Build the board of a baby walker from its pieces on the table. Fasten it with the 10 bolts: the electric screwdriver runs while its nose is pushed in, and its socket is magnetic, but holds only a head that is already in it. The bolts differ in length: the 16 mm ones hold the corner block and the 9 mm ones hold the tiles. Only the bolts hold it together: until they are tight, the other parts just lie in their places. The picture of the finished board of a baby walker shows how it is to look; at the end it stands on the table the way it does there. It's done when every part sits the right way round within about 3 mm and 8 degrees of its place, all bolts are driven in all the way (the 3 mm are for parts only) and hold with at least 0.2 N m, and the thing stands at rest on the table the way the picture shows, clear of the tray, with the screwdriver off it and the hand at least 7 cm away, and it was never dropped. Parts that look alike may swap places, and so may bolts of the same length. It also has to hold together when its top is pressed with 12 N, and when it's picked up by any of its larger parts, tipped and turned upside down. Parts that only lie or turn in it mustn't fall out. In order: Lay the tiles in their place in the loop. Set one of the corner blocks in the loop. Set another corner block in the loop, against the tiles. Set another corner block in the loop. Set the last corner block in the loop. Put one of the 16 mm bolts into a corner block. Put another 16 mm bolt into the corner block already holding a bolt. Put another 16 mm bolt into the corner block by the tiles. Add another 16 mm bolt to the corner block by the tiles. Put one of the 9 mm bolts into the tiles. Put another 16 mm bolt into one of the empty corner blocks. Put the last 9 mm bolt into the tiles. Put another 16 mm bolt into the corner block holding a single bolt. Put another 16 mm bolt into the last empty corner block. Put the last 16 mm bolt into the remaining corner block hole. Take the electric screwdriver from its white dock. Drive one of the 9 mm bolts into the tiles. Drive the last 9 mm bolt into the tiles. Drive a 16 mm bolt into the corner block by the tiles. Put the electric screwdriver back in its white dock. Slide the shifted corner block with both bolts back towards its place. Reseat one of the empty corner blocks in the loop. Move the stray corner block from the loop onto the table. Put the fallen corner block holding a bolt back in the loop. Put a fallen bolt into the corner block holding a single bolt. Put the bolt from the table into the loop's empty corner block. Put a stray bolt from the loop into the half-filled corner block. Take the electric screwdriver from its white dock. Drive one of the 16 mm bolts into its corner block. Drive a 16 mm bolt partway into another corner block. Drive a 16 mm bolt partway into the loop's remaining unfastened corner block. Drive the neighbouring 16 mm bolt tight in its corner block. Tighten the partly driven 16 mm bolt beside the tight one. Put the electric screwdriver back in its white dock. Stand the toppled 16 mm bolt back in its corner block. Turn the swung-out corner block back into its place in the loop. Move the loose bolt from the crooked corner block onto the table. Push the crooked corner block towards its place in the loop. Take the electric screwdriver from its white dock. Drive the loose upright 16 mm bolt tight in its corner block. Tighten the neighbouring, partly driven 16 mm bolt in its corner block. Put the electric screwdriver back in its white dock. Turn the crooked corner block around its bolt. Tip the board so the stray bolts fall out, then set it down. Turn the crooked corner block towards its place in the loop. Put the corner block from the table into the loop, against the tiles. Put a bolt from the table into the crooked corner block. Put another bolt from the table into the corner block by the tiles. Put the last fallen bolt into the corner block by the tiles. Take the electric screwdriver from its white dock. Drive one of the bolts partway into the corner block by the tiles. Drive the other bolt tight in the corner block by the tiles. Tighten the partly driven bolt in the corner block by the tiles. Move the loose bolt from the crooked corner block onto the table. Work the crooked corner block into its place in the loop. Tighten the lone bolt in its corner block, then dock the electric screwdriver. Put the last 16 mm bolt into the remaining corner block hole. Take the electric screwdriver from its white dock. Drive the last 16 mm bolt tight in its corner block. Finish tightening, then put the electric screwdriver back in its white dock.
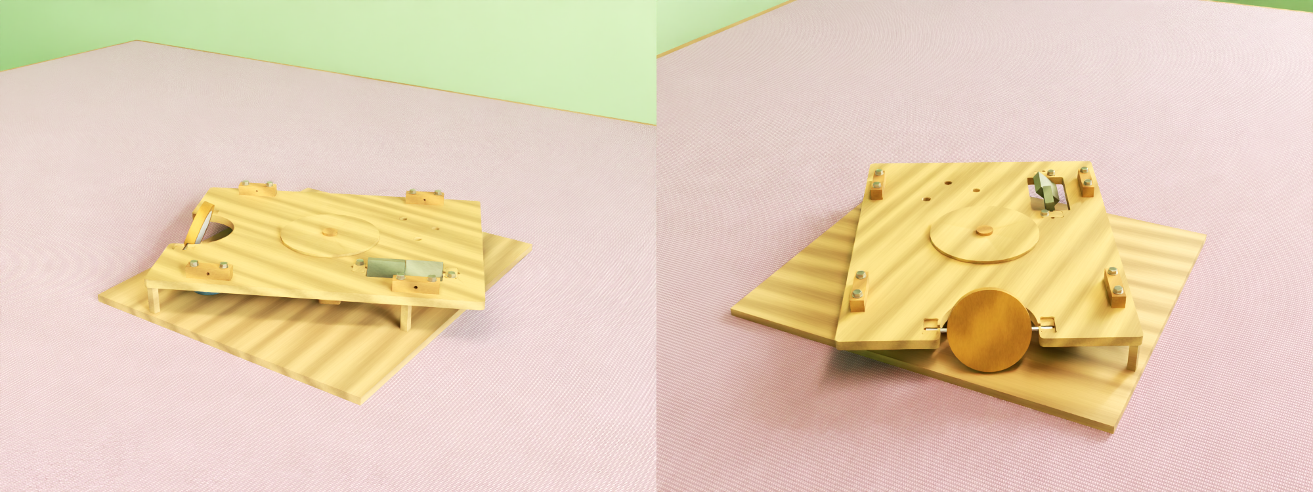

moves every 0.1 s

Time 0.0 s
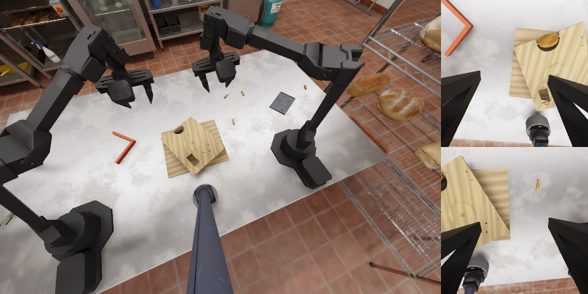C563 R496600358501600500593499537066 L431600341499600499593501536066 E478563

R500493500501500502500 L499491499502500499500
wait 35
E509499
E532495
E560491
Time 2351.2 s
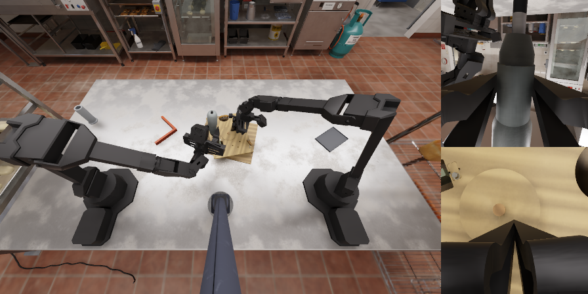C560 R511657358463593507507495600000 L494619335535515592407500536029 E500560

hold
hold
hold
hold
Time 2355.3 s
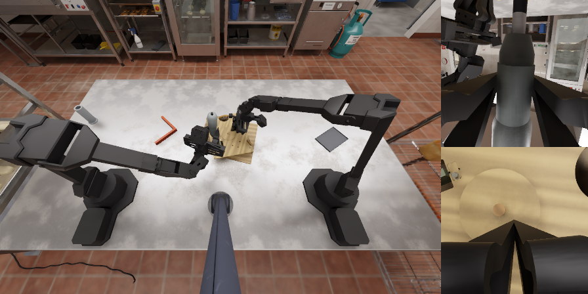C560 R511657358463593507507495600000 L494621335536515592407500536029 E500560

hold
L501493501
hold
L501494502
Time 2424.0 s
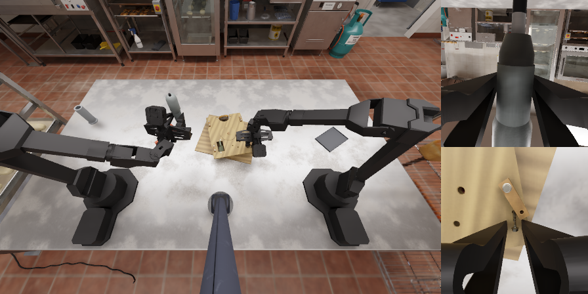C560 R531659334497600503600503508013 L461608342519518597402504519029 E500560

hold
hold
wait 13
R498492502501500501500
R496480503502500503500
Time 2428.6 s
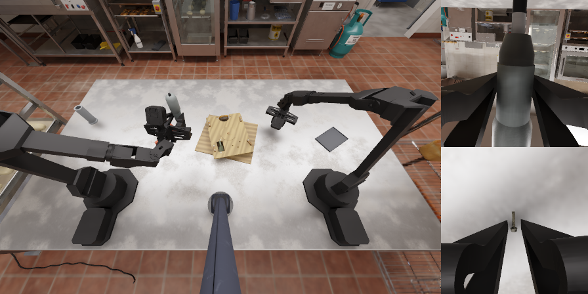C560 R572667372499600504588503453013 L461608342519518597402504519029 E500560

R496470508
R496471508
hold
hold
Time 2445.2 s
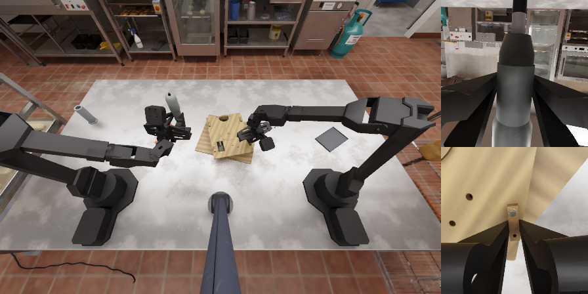C560 R532658339497600504591501541008 L461608342519518597402504519029 E500560

R493494502501510502500
R493494502501509502500
R493494502501509502500
R493494502501508502500
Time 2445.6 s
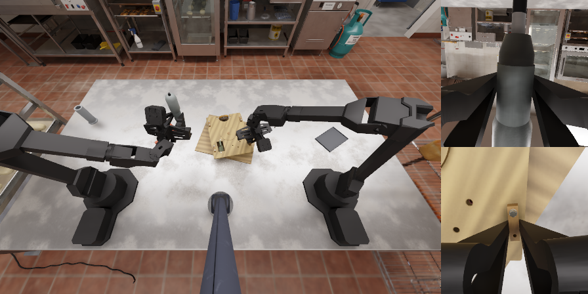C560 R531658339497600504595502531008 L461608342519518597402504519029 E500560

R494494502501508502500
R494494502501506502500
hold
hold
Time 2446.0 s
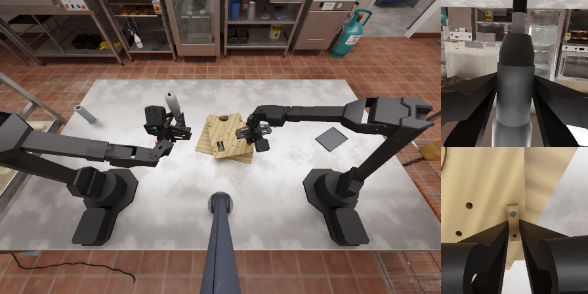C560 R531658339497600504597502525008 L461608342519518597402504519029 E500560

hold
hold
hold
hold
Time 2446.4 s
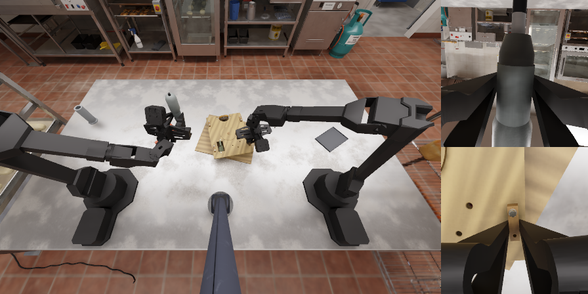C560 R531658339497600504597502525008 L461608342519518597402504519029 E500560

hold
hold
hold
hold
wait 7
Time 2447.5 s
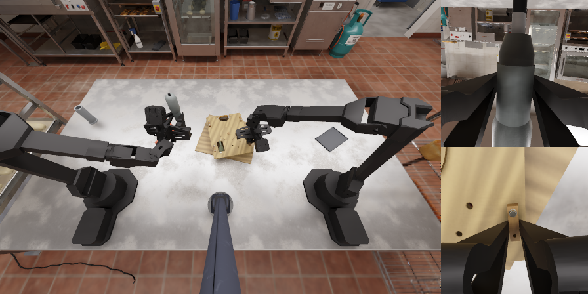C560 R531658339497600504597502525008 L461608342519518597402504519029 E500560

hold
hold
hold
hold
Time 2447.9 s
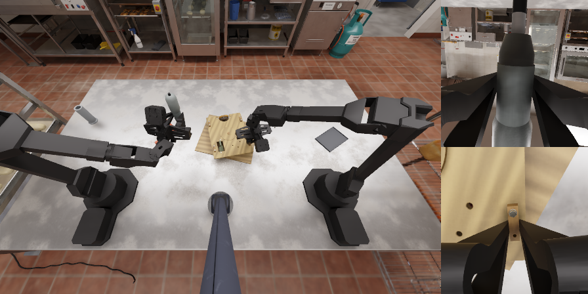C560 R531658339497600504597502525008 L461608342519518597402504519029 E500560

hold
hold
hold
hold
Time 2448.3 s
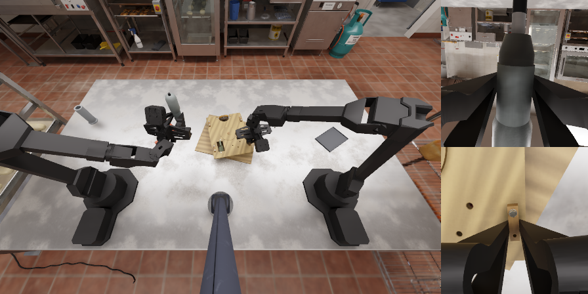C560 R531658339497600504597502525008 L461608342519518597402504519029 E500560

hold
hold
hold
hold
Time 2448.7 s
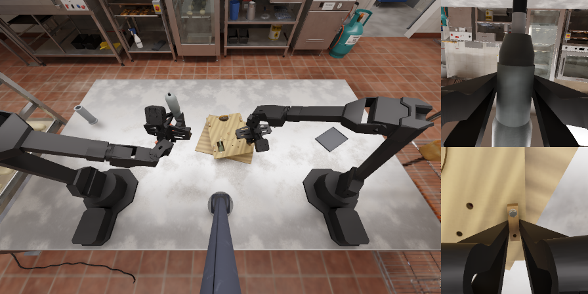C560 R531658339497600504597502524008 L461608342519518597402504519029 E500560

hold
hold
hold
hold
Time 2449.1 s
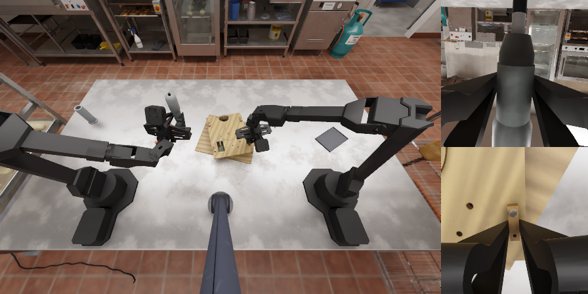C560 R531658339497600504597502524008 L461608342519518597402504519029 E500560

hold
hold
hold
hold
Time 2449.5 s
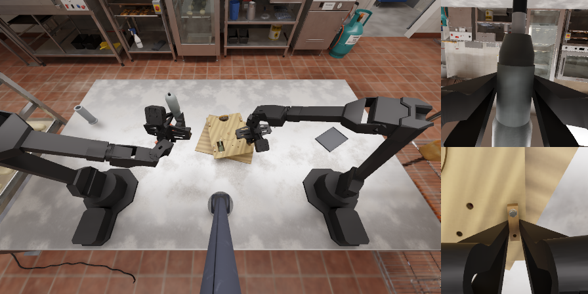C560 R531658339497600504597502524008 L461608342519518597402504519029 E500560

hold
hold
R495494502501500502514
R496493502501500502511
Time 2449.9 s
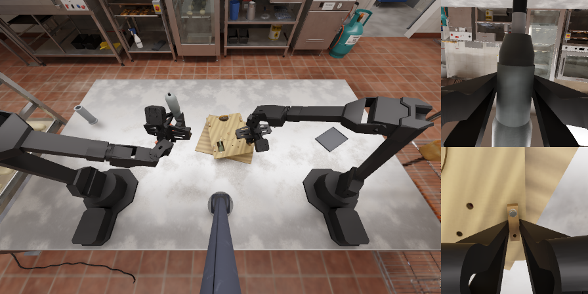C560 R531658339497600504597502524014 L461608342519518597402504519029 E500560

R496492502
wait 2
R496491502
R496489502502500503500
R495482503
R494476503503500504500
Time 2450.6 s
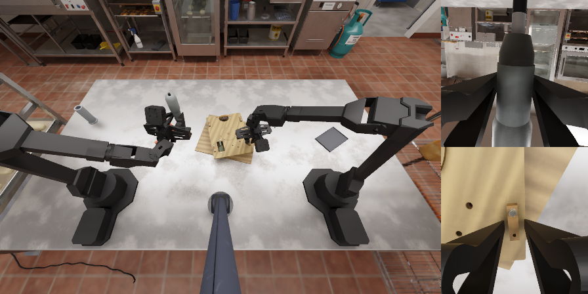C560 R531658339497600503597502524019 L461608342519518597402504519029 E500560

R493471503
R493470504
R494475503
R494479503
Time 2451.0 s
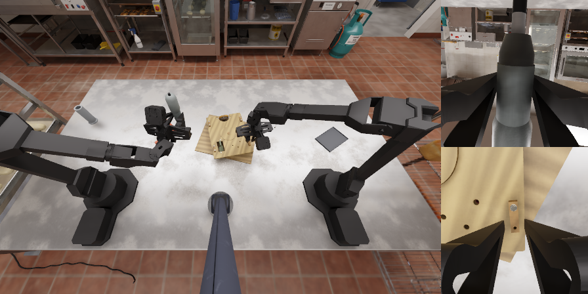C560 R531654339497600504597502524019 L461608342519518597402504519029 E500560

R494483503
hold
hold
hold
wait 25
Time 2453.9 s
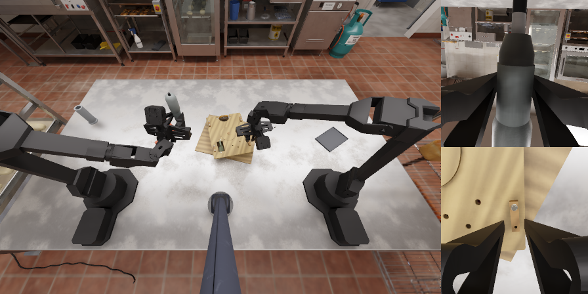C560 R531653339496600504597503524019 L461608342519518597402504519029 E500560

hold
hold
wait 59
R496487502
R495481502
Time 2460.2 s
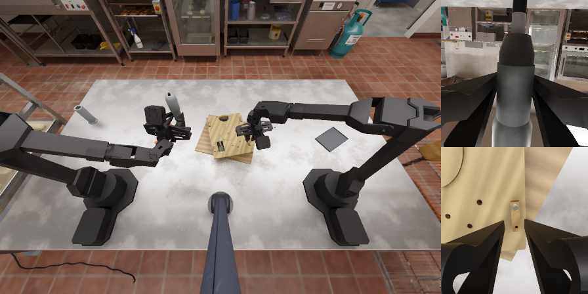C560 R531653340496600504597503524019 L461608342519518597402504519029 E500560

R495473503502499504500
R492465506503495505500
R490463511503491506500
R486472517503486507500
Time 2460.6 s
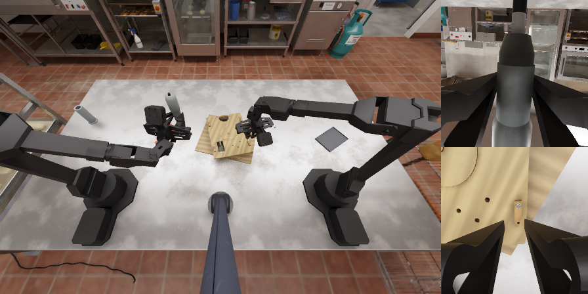C560 R529648341495600505595504531019 L461608342519518597402504519029 E500560

R484484522503482507500
R483491525503480507500
R482496526503479507481 L502489501
R483494527504479508500 L507490501501501498500
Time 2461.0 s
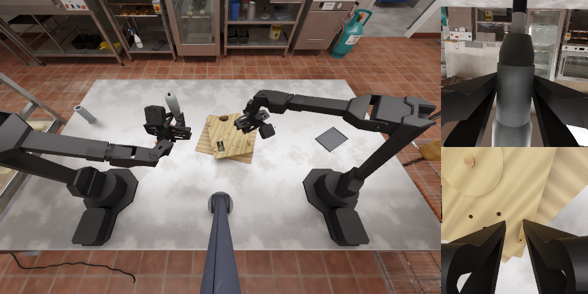C560 R525647347488599504584508553012 L461608342519518597402504519029 E500560

R484493527505479508500 L515490501501502498500
R483492528506480508500 L527489502501504498500
R483492528507480508500 L537489503500505498500
R483491529508480508500 L547487504500507498500
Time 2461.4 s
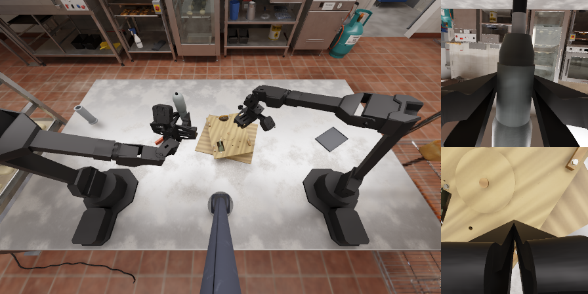C560 R522647355481598505568509573000 L468608343523519596403504522029 E500560

R484490529508479508500 L554486504500508498500
R485490530509480508500 L560487503500509498500
R486490531509480507500 L563488503501510497500
R487490532510480507500 L564488503501510497500
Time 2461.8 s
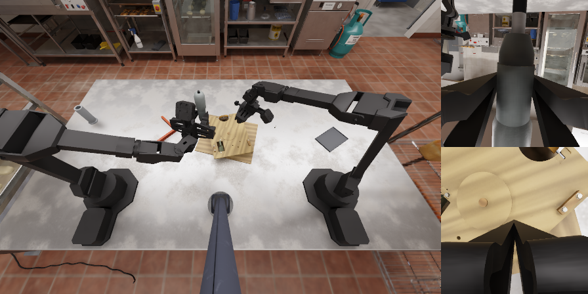C560 R518646363473596508547506588000 L486607343532521593405504531029 E500560

R488490532510480507500 L564488504501511497500
R489491532511481507500 L563487504502511497500
R491495530511482507500 L563488504502511497500
R494507524509486505500 L562489505503511497500
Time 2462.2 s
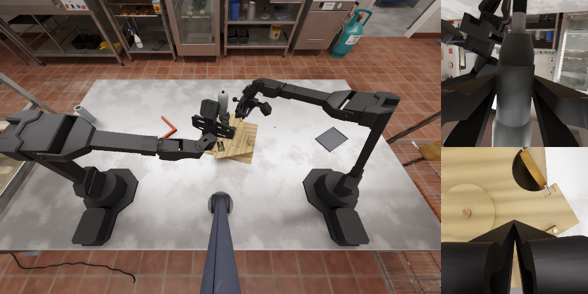C560 R516647372467594510525498597000 L506608344542521588409504542029 E500560

R497520517507490503500 L562490505503511497500
R497523511504495502500 L561491505503511497500
R499522505 L560491504503511497500
R499516502 L555490503504510496500
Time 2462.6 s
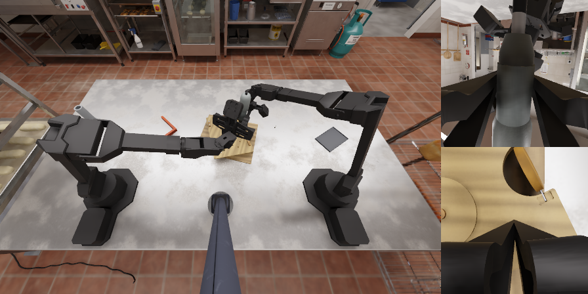C560 R516655375465593511518495598000 L525611345552520583415503553029 E500560

R499510502 L547490502504509496500
R500506502 L534491502503507496500
R501503502500500501500 L522493503
R501502501500500500500 L511497503502503497500
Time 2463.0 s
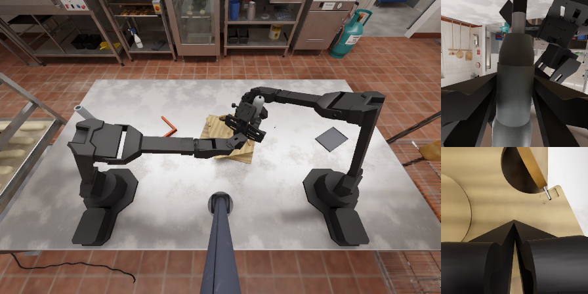C560 R516658375464593511518495598000 L535614345558519579419503559029 E500560

R502503501 L504499503502501498500
R503506500499500499500 L501496502
R503508499
hold
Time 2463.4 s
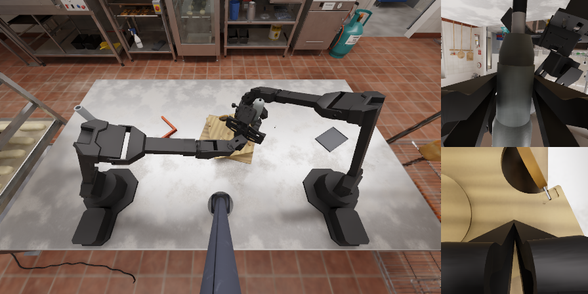C560 R516658375464593511518495598000 L536617345559519579419503559029 E500560

hold
hold
hold
hold
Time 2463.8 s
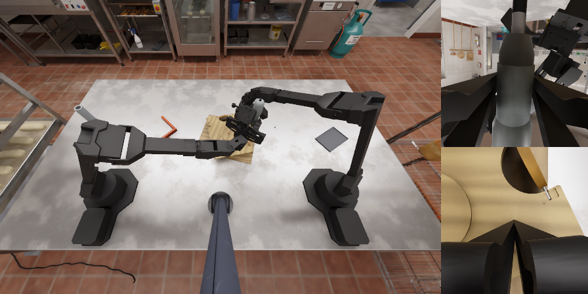C560 R516658375464593511518495598000 L536617345559519579419503559029 E500560

hold
hold
hold
hold
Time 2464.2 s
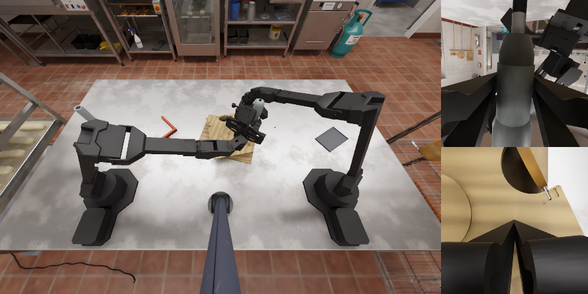C560 R516658375464593511518495598000 L536617345559519579419503559029 E500560

hold
hold
hold
hold
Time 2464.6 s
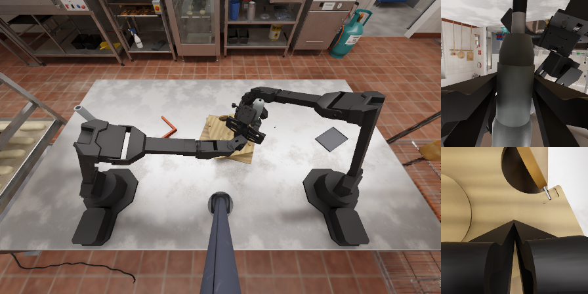C560 R516658375464593511518495598000 L536617345559519579419503559029 E500560

hold
hold
hold
hold
hold
hold
hold
hold
hold
R503508499499500498500
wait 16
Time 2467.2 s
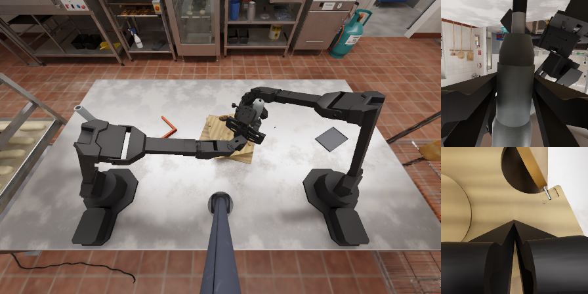C560 R516658375464593511518495598000 L536617346558519579419502559029 E500560

hold
hold
hold
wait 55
L500488501
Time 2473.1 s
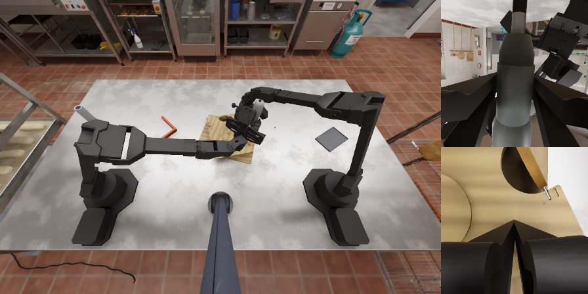C560 R516658375464593511518495598000 L536618346558519579419502559029 E500560

L500493501
L501496502
L501498502
L501497502
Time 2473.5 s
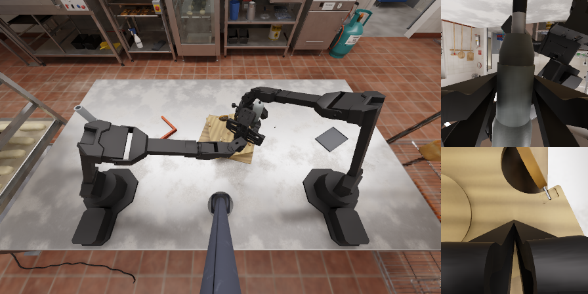C560 R516658375464593511518495598000 L536620345559519579420503559029 E500560

L501495502
L500494501
L500492501
hold
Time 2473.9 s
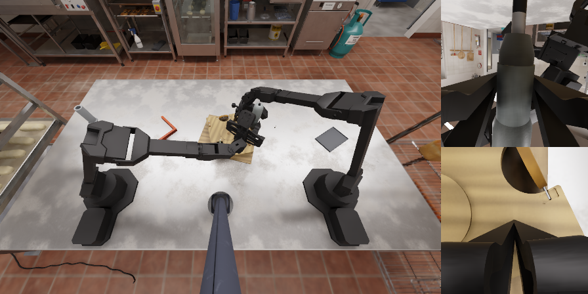C560 R516658375464593511518495598000 L536622346559519579419503559029 E500560

L500489501
L500489501
hold
L500489501
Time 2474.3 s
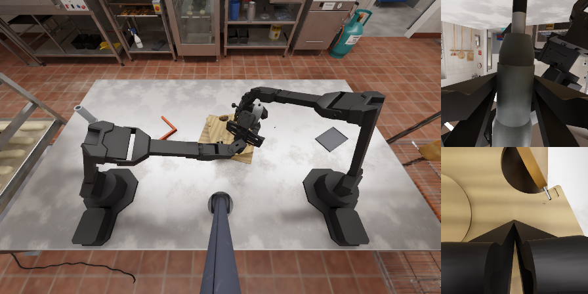C560 R516658375464593511518495598000 L536623346559519579420503559029 E500560

hold
hold
L500488500
hold
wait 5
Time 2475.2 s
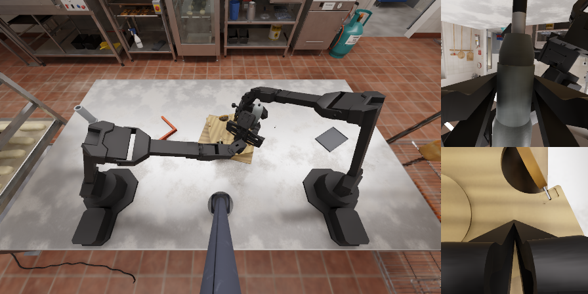C560 R516658375464593511518495598000 L536623346559519579419503559029 E500560

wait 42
L500489501
hold
hold
hold
hold
hold
hold
hold
hold
hold
hold
hold
hold
hold
hold
hold
hold
hold
hold
hold
hold
hold
hold
hold
hold
hold
hold
hold
hold
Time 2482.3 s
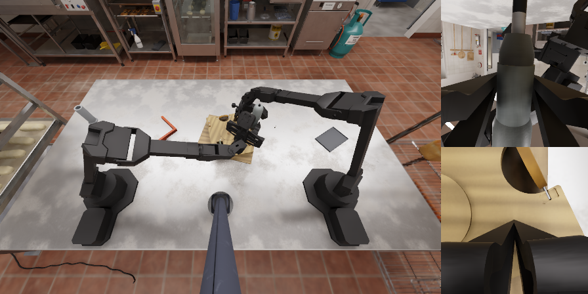C560 R516658375464593511518495598000 L536623345559518579420502559029 E500560

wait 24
L499484501501500497500
L498473500501500495500
L497467499502500494500
L497466499
L498473499501500495500
L499488499501500498500
L499498499500500500500
L499504499
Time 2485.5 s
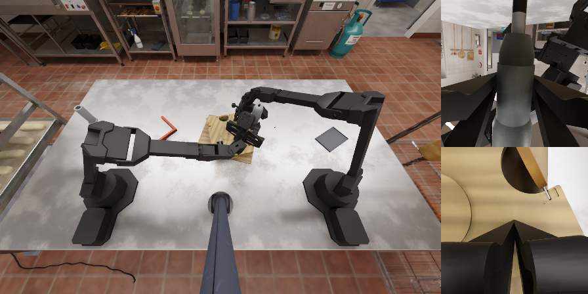C560 R516658375464593511518495598000 L536623345559518579420502559029 E500560

L499508499499500501500
L499512499
L499514499498499502500
hold
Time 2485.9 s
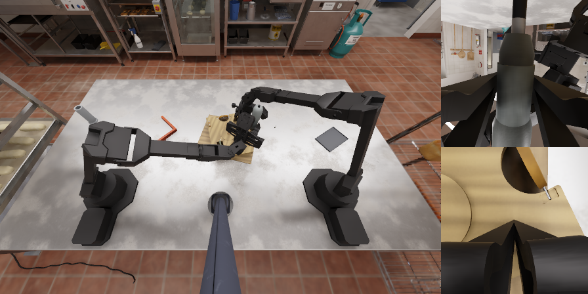C560 R516658375464593511518495598000 L536624345559519579420503560029 E500560

L498512502
L497512505
hold
hold
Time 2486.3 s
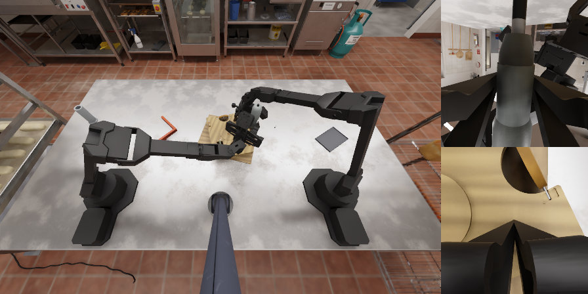C560 R516658375464593511518495598000 L536624346558519579419504558029 E500560

hold
hold
hold
hold
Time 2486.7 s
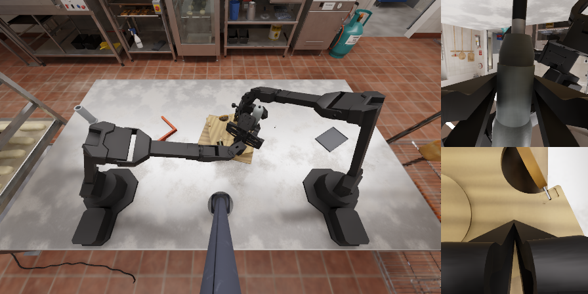C560 R516658375464593511518495598000 L536624346558519579419502559029 E500560

hold
L501512496499501503500
L499512500
hold
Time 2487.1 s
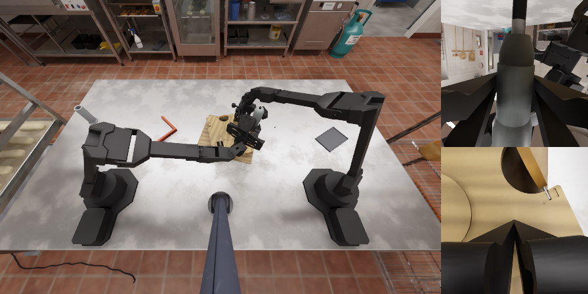C560 R516658375464593511518495598000 L537624344559519578420501560029 E500560

hold
hold
hold
hold
